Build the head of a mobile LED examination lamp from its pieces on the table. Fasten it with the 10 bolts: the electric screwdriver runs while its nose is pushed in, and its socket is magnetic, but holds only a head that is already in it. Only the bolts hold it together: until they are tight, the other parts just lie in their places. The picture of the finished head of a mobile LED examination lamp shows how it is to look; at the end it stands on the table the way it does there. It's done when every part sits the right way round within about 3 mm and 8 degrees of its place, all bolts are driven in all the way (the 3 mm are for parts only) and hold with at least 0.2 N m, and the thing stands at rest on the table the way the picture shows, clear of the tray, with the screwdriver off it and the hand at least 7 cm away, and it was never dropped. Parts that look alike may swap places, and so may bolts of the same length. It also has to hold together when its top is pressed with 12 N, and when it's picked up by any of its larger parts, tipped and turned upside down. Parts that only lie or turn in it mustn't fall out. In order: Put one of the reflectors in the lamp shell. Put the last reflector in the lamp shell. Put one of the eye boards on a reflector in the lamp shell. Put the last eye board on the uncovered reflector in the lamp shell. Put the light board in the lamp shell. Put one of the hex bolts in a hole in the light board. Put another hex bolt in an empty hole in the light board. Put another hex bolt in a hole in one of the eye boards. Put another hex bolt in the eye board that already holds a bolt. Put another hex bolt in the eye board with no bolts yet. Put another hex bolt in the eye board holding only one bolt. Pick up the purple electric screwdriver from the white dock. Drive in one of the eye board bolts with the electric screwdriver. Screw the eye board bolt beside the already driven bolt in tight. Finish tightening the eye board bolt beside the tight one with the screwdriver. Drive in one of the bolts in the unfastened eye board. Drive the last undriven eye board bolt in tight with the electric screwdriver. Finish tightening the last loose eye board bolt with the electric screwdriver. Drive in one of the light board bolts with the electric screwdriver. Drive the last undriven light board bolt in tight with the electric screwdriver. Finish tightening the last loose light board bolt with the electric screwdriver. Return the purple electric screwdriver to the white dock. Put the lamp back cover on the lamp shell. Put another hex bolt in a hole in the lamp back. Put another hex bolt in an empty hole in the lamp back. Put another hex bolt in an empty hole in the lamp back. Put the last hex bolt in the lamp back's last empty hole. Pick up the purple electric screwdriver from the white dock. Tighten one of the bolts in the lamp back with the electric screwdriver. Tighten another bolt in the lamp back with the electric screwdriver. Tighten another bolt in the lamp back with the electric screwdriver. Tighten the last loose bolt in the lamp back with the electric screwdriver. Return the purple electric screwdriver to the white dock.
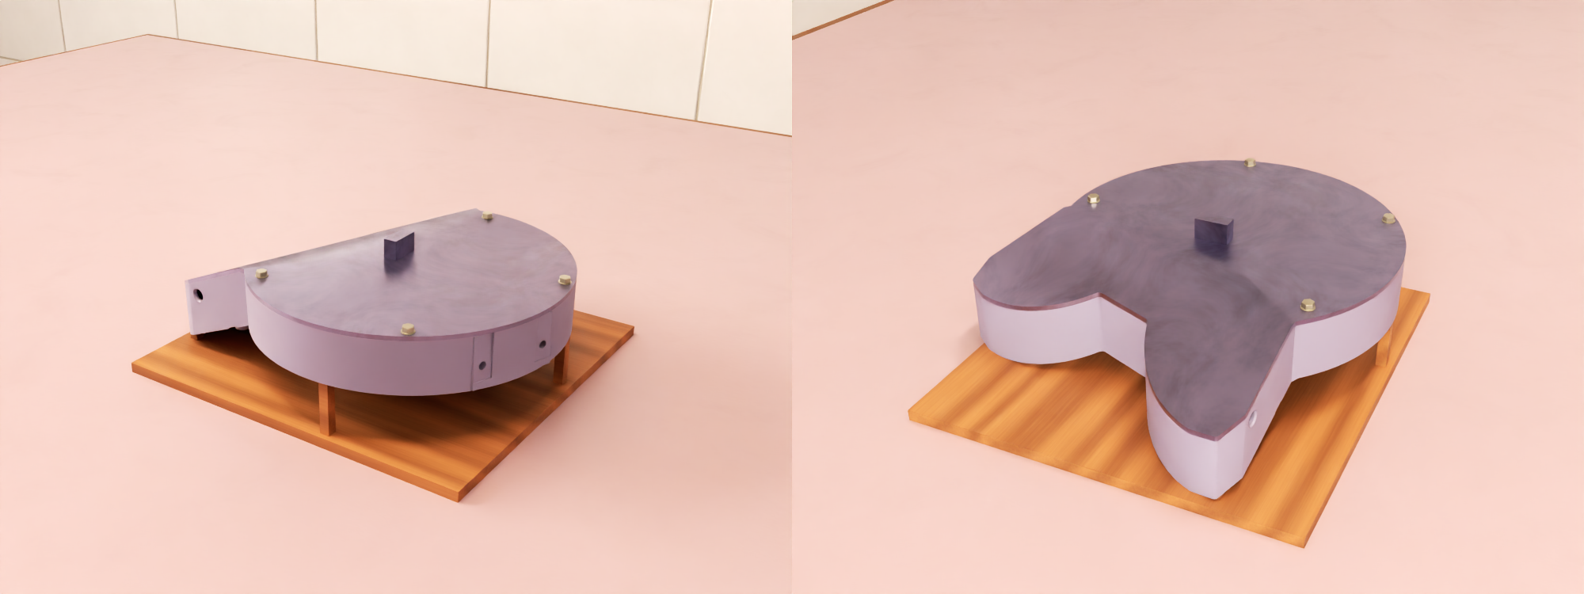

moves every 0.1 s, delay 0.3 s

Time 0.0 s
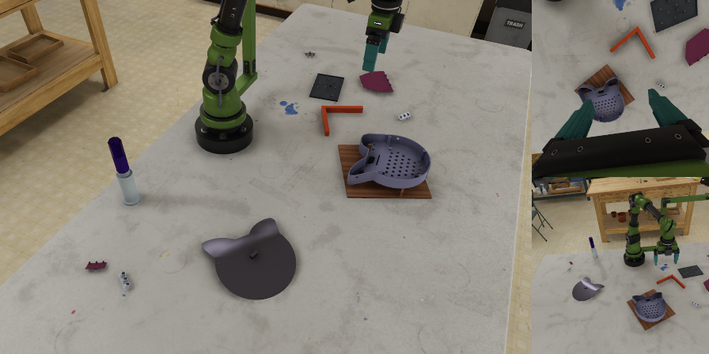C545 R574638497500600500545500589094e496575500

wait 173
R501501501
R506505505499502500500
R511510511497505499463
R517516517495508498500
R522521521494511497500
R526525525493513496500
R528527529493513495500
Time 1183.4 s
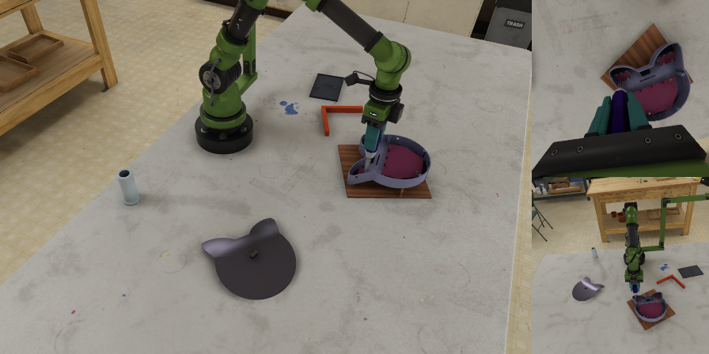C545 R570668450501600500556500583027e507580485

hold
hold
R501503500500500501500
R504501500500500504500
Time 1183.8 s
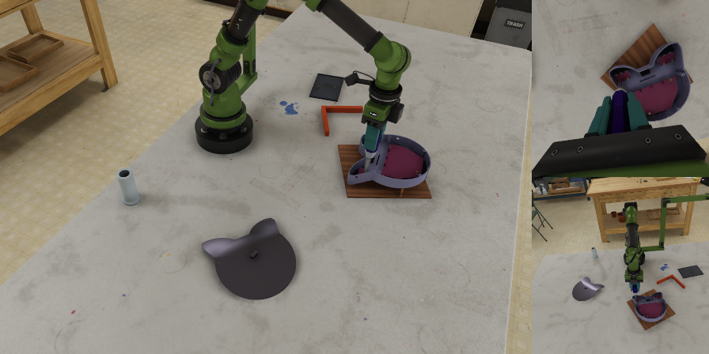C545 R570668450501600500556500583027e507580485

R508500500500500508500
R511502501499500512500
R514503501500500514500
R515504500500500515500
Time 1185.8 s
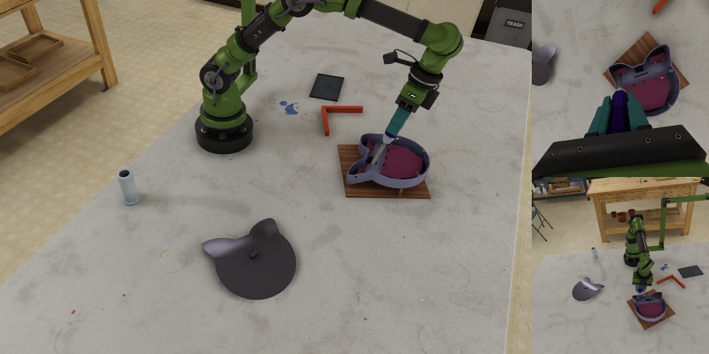C545 R580657452479598499552512584027e521590483

R496510501
R499508501
hold
hold
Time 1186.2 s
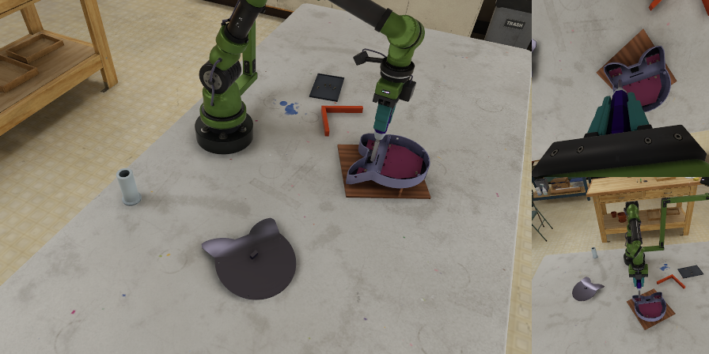C545 R574657454501600500551500586027e506580487

hold
hold
hold
hold
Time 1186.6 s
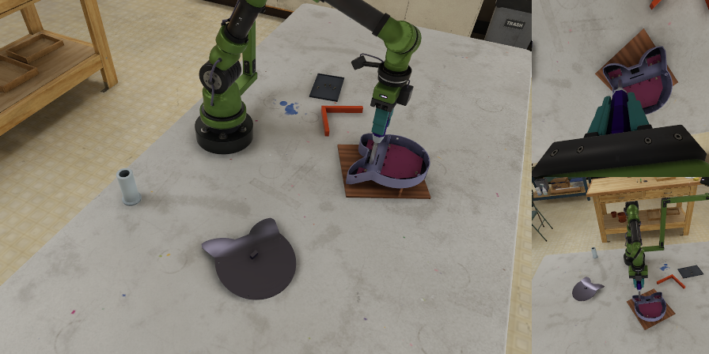C545 R574659454501600500551500586027e506580487

R500499499500500499500
hold
hold
hold
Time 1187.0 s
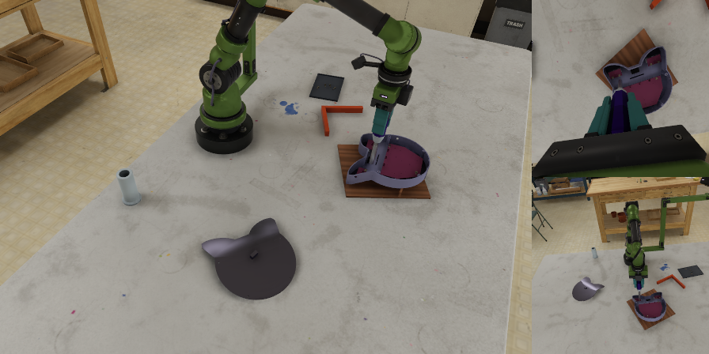C545 R574659454500600500551500586027e506580487

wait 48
R498501501
R495505503
R495508504
R496509503
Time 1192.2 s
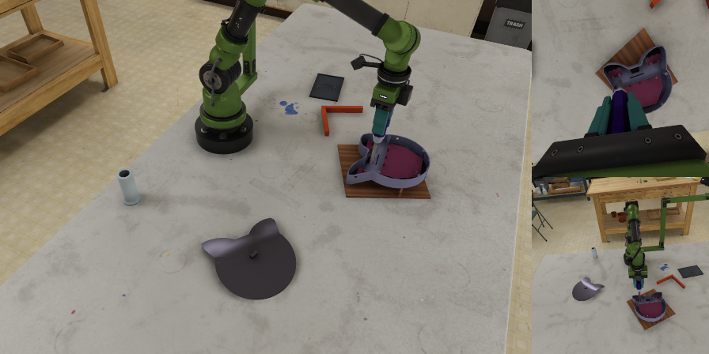C545 R574659454501600500551499586027e506580487

R498509501
R499508500
R500506500
hold
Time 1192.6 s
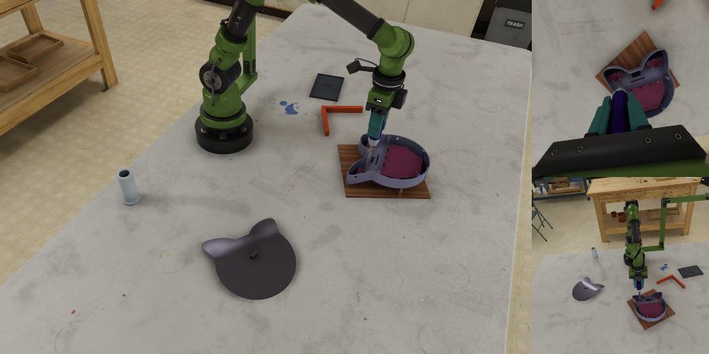C545 R572662455501600500551499586027e505579487

R500500500
hold
hold
hold
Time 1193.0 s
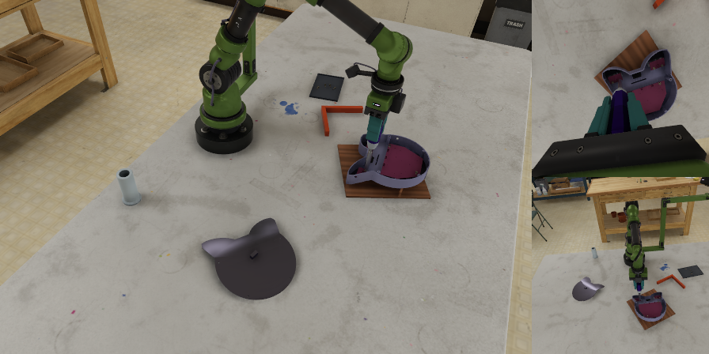C545 R572665455501600500551499586027e506580487

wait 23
R500499500499500501500
R500499501
hold
hold
hold
hold
hold
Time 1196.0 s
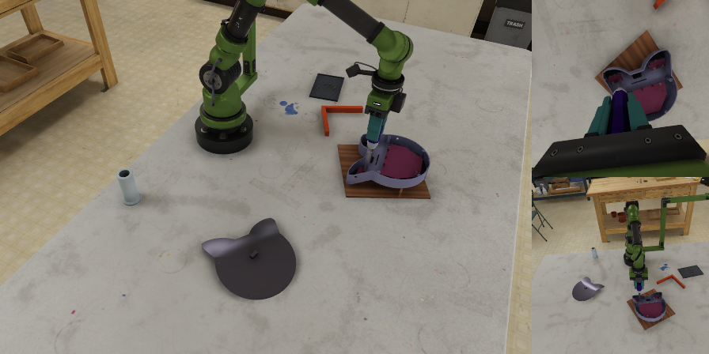C545 R572665455500600499551501586027e506580487

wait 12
R500501500
R500503500
R500503500
R500502500
R500503500
R500504500
R500504500
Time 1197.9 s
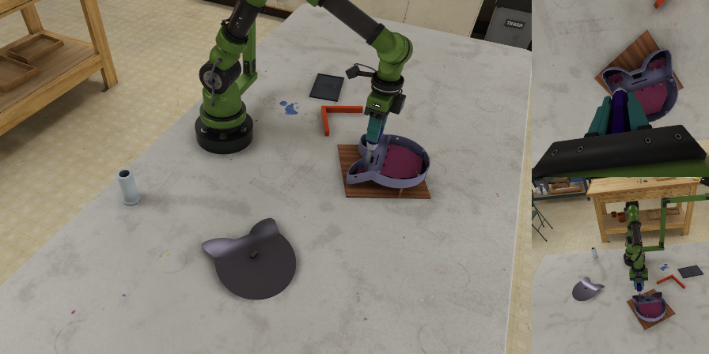C545 R572666455500600499551501586027e506580487

R500504500
hold
hold
hold
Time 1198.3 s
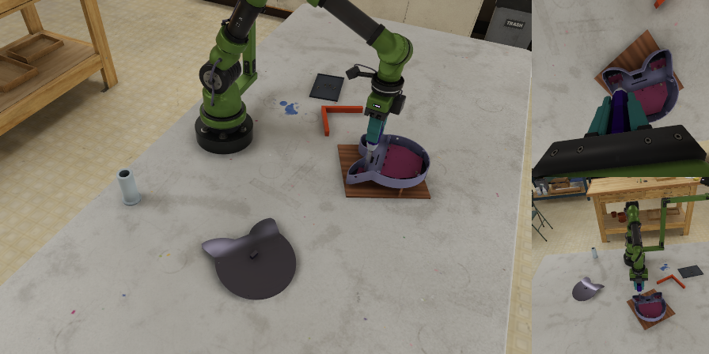C545 R572666455500600499551501586027e506580487

R500503501
R500502500
R500499500
hold
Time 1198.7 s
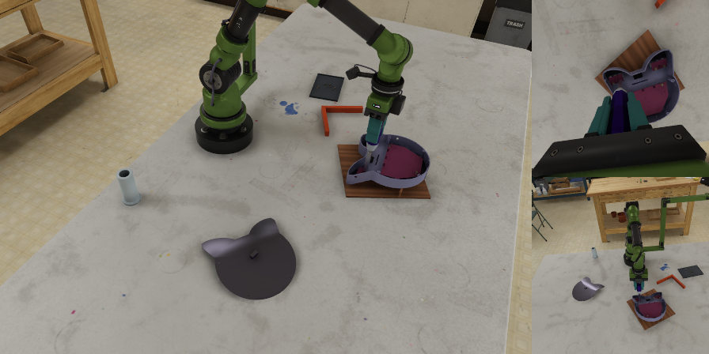C545 R572667455500600499551501586027e507580487

hold
hold
hold
hold
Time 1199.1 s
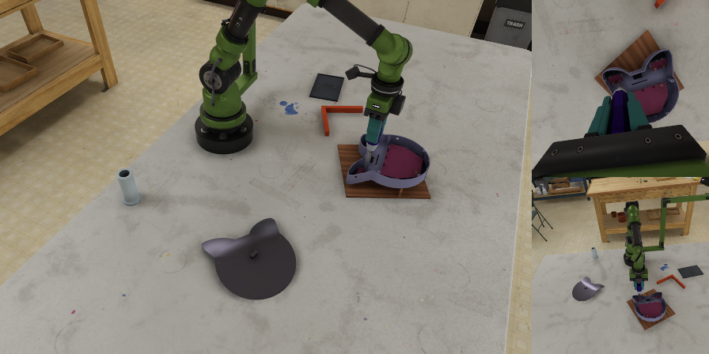C545 R572667455500600499551501586027e506580487

hold
hold
hold
hold
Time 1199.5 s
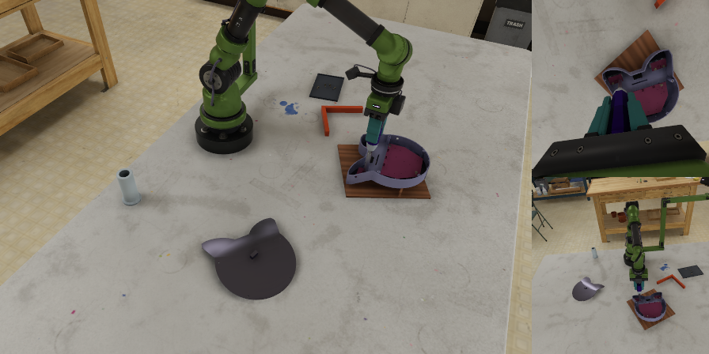C545 R572667455500600499551501586027e506580487

hold
hold
hold
hold
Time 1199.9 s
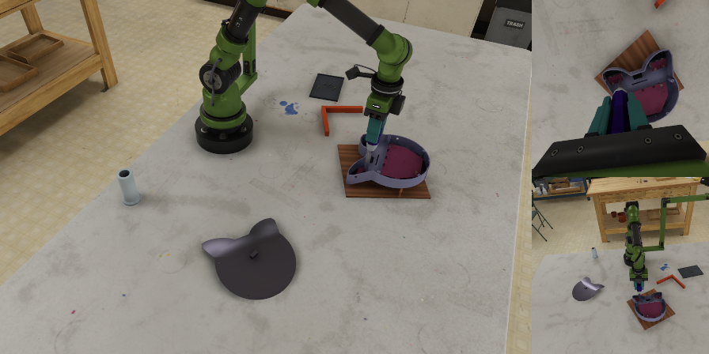C545 R572667455500600499551501586027e506580487

hold
hold
hold
hold
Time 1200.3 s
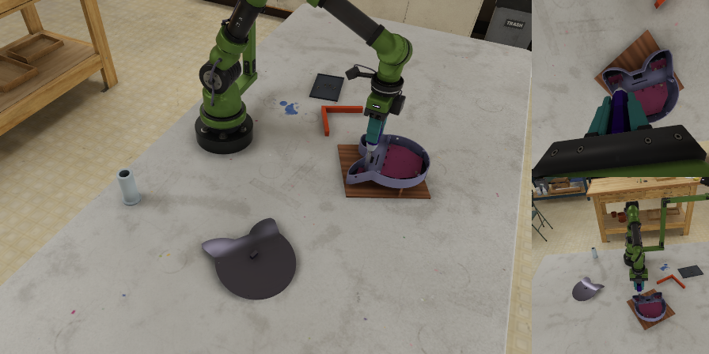C545 R572667455500600499551501586027e506580487

R500500500
R500503500
R500504500
R500505500
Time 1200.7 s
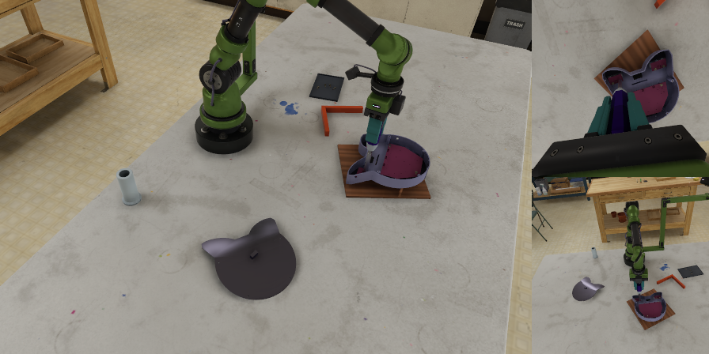C545 R572667455500600499551501586027e506580487

hold
R500504500
hold
R500504500
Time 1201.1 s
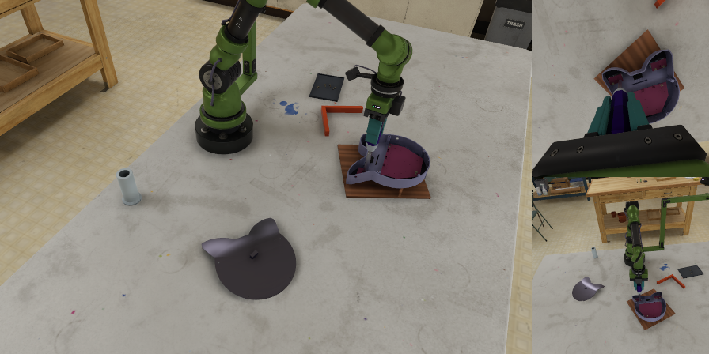C545 R572667455500600499551501586027e507580487

R499504500
hold
R500504500
R500504500
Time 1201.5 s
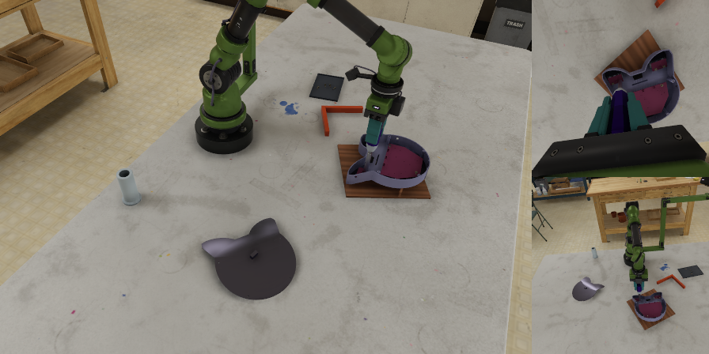C545 R572667455500600499551501586027e507580487

hold
hold
hold
hold
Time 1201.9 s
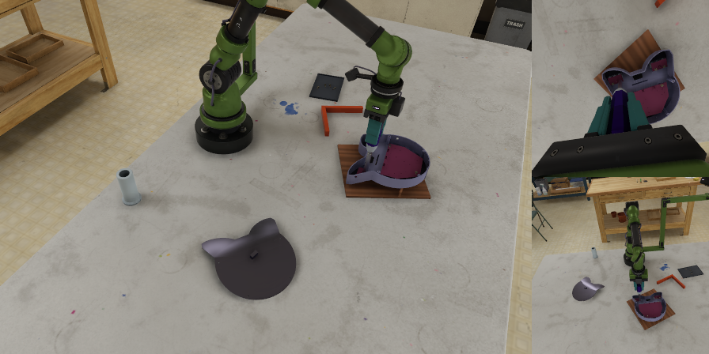C545 R572668455500600499551501586027e507580487

hold
hold
hold
hold
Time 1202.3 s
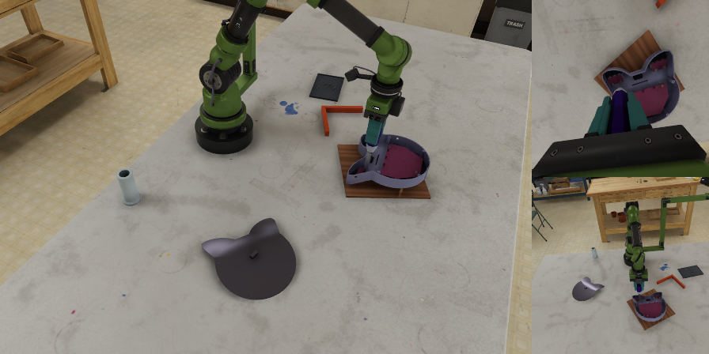C545 R572668455500600499550501586027e507580487

hold
hold
hold
hold
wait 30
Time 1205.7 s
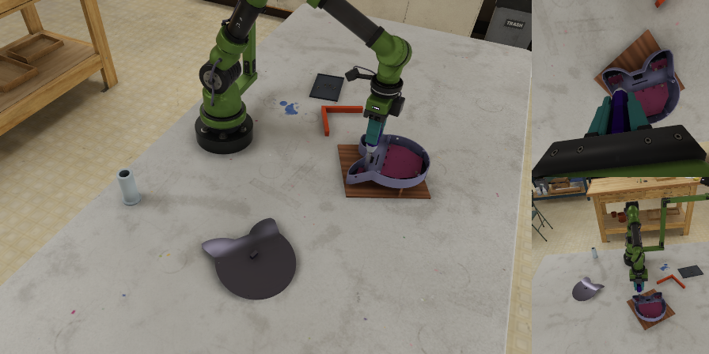C545 R572668455500600499551501586027e507580487

hold
hold
hold
hold
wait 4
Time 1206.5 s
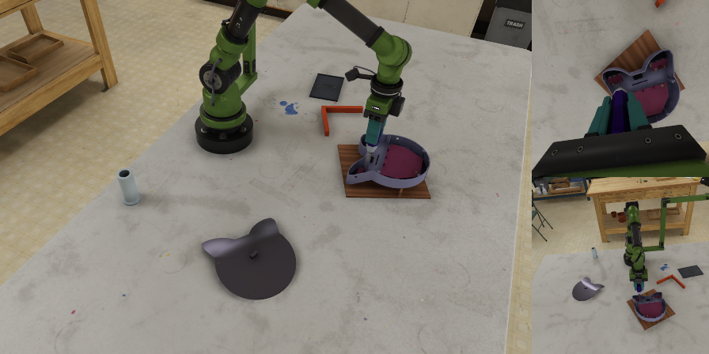C545 R572668455500600499551501586027e507580487

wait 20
R501502498502500501500
R504501494505500504500
R506501491509500506500
R507503489511500508500
R508504488512500509500
R509505488513500509500
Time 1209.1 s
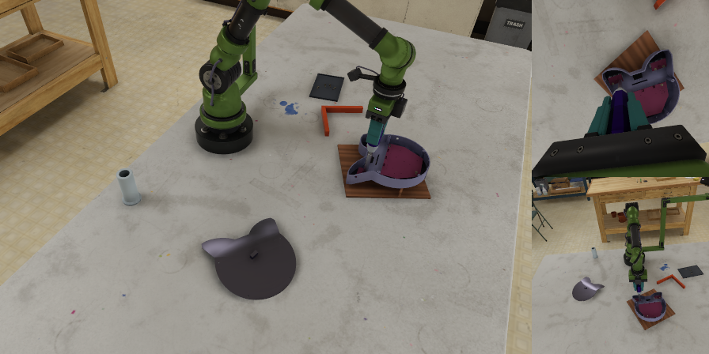C545 R572667454497600503551499586027e509582485

R509506487513500509500
R509506488512500509500
R506504491508500505500
R503500496504501501500
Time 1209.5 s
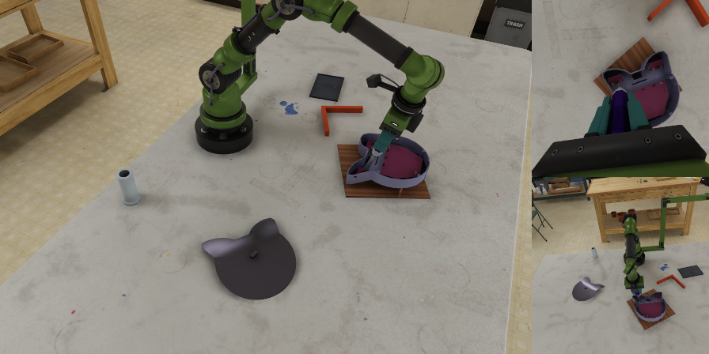C545 R576668449484596522552489585027e520592475

R503495497501501500500
R504489497
R505483494
R506477492499500499500
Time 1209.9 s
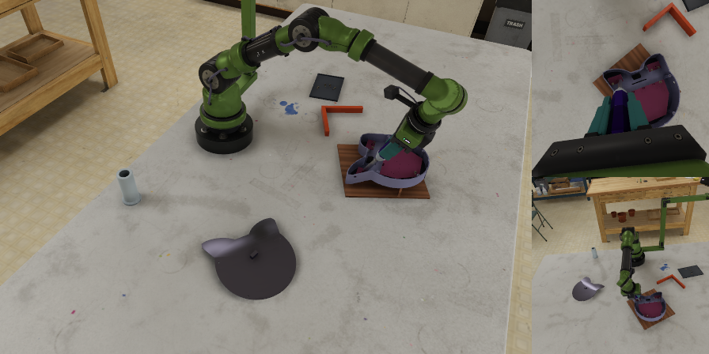C545 R578669445475591534553483583027e528604467

R507471494496500497500
R509467496493499495500
R509472501490499493500
R508483508488499491500
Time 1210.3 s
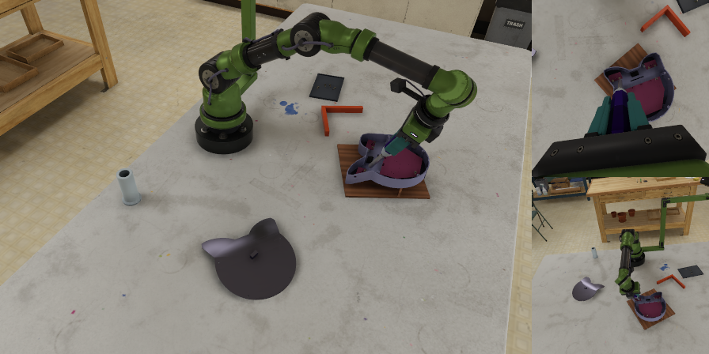C545 R580662443476591534553483583027e529606466

R510489511487499490500
R513490512487499490500
R523488508489499492500
R535487502493498495500
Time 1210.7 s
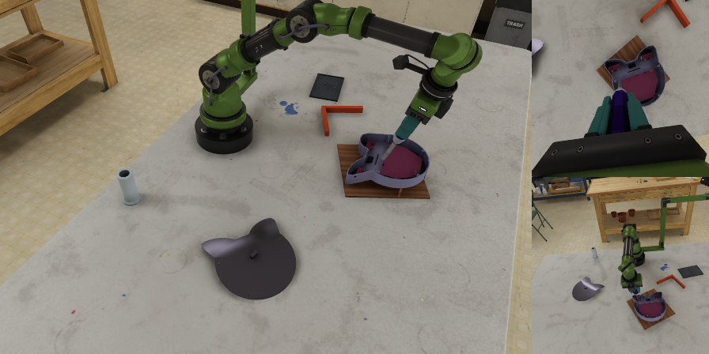C545 R584651443486597520551490585027e526598472

R536493500496498496500
R531501502497498496500
R520511502497499497500
R509520502498499498500
